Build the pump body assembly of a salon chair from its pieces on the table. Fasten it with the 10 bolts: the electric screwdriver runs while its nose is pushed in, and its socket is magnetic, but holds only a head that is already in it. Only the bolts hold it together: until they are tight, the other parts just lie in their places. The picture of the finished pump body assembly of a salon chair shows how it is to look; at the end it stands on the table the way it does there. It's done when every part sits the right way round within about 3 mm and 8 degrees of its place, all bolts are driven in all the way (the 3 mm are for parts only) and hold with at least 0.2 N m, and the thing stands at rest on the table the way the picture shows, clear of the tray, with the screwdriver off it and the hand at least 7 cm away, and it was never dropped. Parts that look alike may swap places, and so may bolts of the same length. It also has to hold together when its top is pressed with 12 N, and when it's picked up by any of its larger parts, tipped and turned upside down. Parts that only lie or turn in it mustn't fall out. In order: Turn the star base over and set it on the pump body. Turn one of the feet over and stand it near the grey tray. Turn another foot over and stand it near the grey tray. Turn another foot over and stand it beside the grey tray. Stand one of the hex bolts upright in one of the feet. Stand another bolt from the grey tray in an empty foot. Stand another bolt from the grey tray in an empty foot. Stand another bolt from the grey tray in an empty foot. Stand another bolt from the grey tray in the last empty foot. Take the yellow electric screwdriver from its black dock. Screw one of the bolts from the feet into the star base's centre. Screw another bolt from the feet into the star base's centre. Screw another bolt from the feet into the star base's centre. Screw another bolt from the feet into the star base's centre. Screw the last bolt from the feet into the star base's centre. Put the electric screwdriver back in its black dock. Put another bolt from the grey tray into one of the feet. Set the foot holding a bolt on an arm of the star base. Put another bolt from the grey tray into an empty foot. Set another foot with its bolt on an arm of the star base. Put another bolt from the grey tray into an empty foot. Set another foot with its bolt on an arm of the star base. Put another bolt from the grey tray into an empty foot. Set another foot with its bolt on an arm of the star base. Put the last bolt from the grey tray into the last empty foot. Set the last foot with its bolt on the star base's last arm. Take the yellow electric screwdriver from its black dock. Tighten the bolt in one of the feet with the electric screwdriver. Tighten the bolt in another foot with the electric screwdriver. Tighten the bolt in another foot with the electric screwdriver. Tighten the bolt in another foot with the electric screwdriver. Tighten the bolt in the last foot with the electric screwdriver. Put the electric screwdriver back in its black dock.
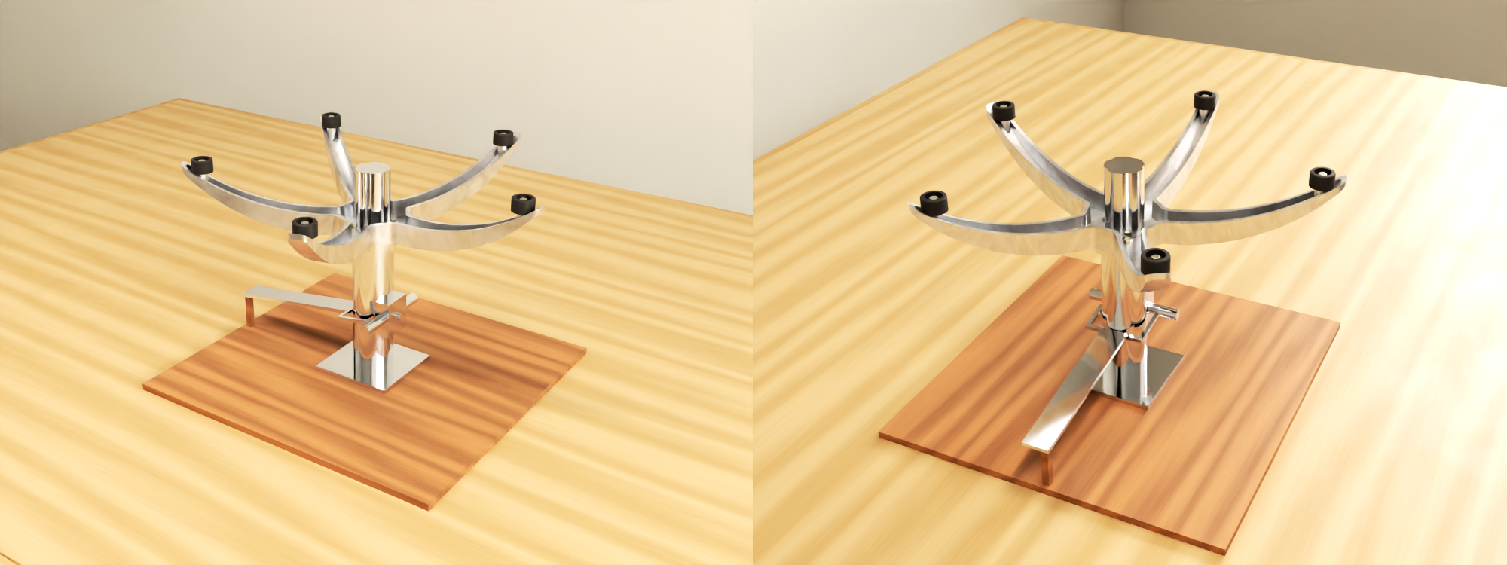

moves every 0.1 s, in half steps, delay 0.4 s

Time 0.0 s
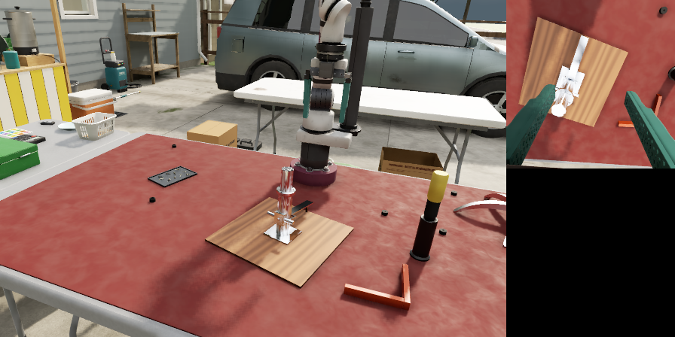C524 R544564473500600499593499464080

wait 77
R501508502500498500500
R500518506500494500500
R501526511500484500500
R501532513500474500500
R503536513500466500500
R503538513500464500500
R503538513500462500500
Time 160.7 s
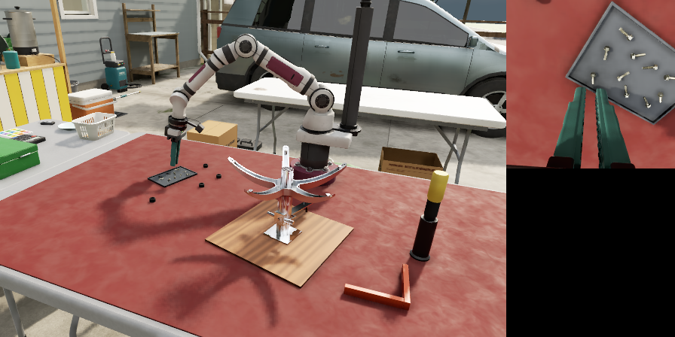C524 R430634560484599504477500403011

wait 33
R507502498
R514504495
R520508493
R524512494
R518514494
R509514498
R504514499
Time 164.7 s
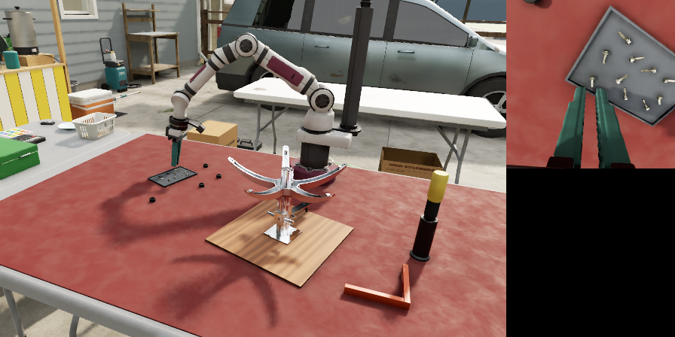C524 R431635559483599504477500403011

R502512500
R500508500
R500506500
hold
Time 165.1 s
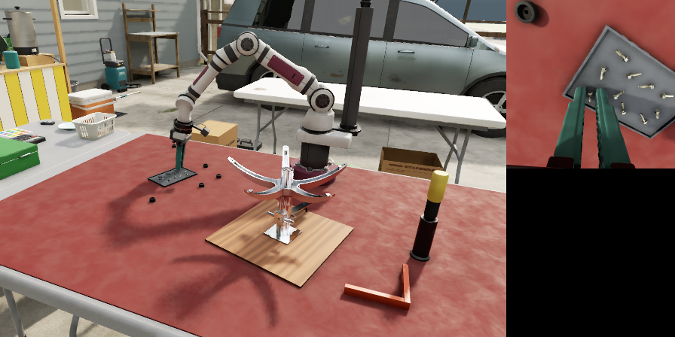C524 R435637558483599504477500403011

hold
hold
R500504500500500500489
hold
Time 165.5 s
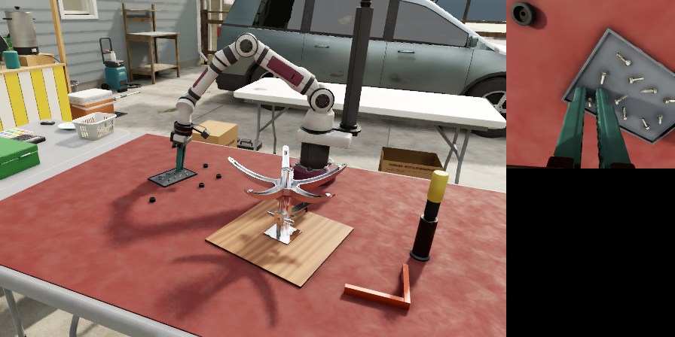C524 R435639558483599504477500403011

hold
hold
hold
hold
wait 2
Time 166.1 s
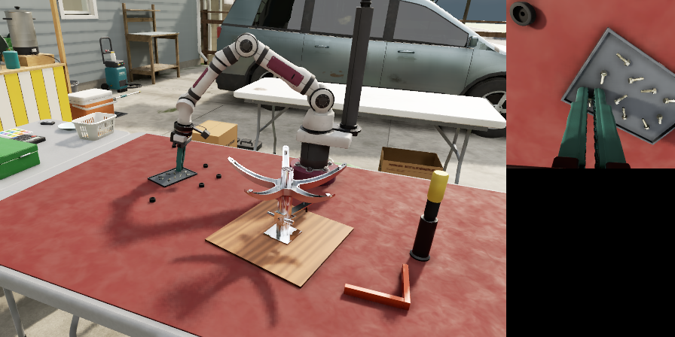C524 R435639558483599504477500403006

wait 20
R500496500
R500486500
R498476508498502500500
R494472515496504499500
R487476528492508500500
R481484536486516499500
R477490544476528498500
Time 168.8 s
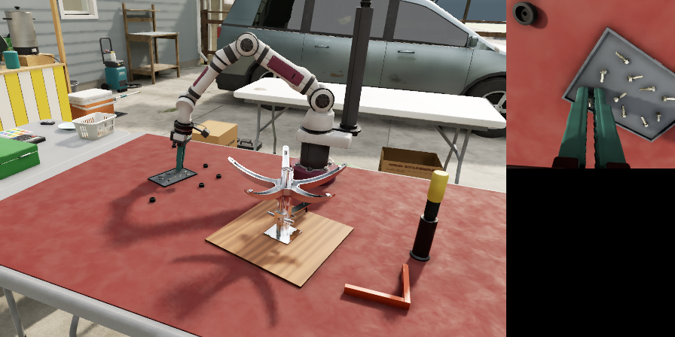C524 R435637558483599504477500403006

R475492543466538496500
R474492547458548496500
R471492548452554496500
R470494552450558496500
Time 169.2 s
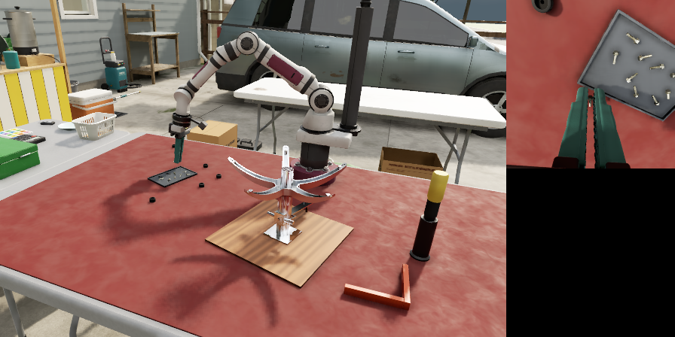C524 R432633564485599497469492405006

R472494555448560495500
R473492557448560495500
R473490559447560497500
R474490562447560497500
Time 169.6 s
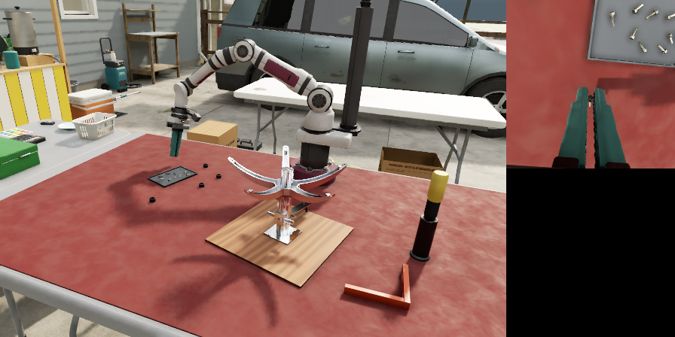C524 R428632572484596476442471424006

R474490562448560495500
R476490564448560495500
R478490564448562495500
R481492567448562495500
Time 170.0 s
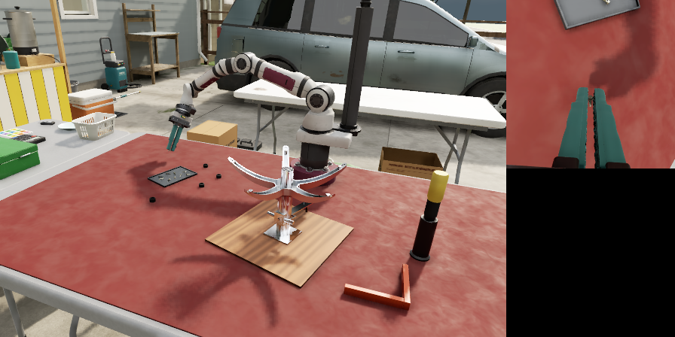C524 R422630585470580449415453476006

R482492570448560495500
R484492572448560495500
R485494575448560493500
R488496571452556494500
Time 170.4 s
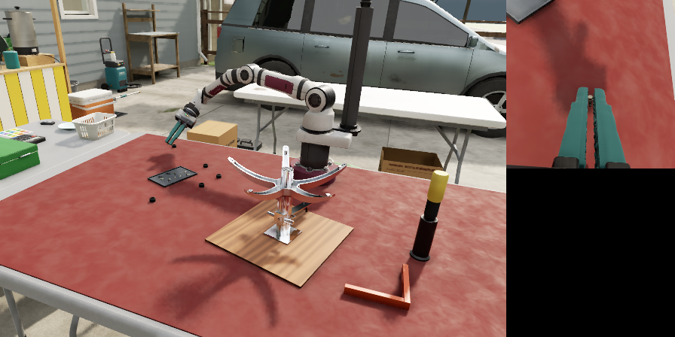C524 R417628598448561439415458530006

R492500566458550494500
R495502561468540496500
R496506555476528496500
R495514544486518497500
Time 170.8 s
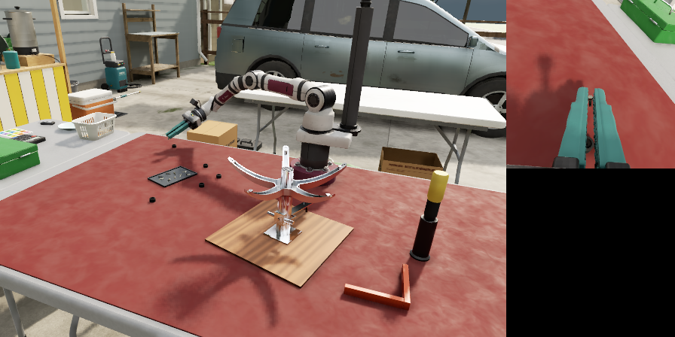C524 R414626612426541446435481574006

R494522532492510498500
R496526517
R498528508
R500520502
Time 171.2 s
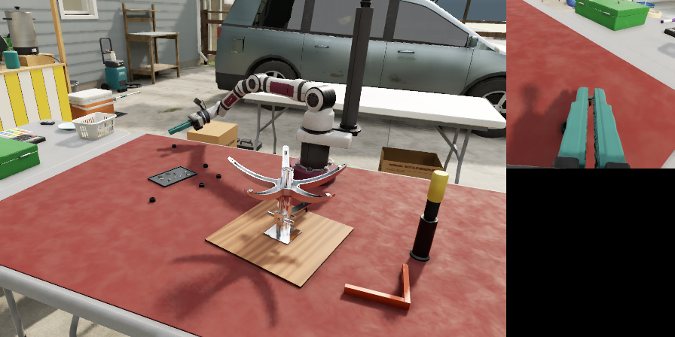C524 R413626623416533457454499589006

R500510500
hold
hold
hold
